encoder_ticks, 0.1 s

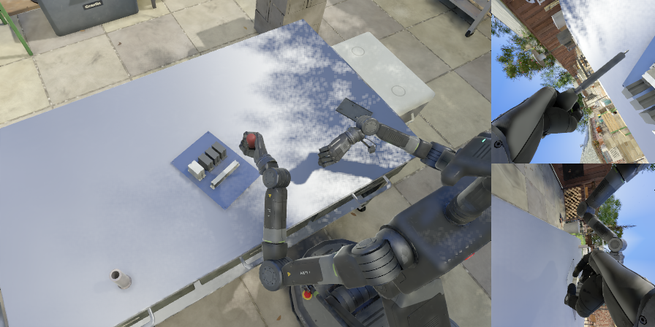R joints 41 29 -44 99 92 -60 -99, 458 9 86, 46 53 -71, -58 79 21, 5, tips 18 32 107, 18 62 108, 7 43 74, -10 40 66, -21 40 58. L joints 28 34 -18 112 2 -47 -46, 612 298 215, 80 58 -18, -59 81 -2, 0, tips 35 -63 103, 20 -36 71, 6 -35 70, -9 -30 65, -21 -29 64. Torso joints 256. Base. Camera 28 654 1244, 41 -28 -87, -50 -86 4
2515,2378,1542,3174,3097,1367,918,5,18,32,107,18,62,108,7,43,74,-10,40,66,-21,40,58,2362,2431,1841,3325,2070,1513,1520,0,35,-63,103,20,-36,71,6,-35,70,-9,-30,65,-21,-29,64,256,0,0,2048

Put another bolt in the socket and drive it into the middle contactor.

2499,2431,1565,3222,3040,1414,1114,5,18,32,107,18,61,108,6,43,74,-10,40,65,-21,40,59,2424,2379,1847,3234,1932,1460,1520,0,34,-65,102,21,-43,56,6,-45,56,-11,-41,56,-22,-41,47,256,0,0,2048
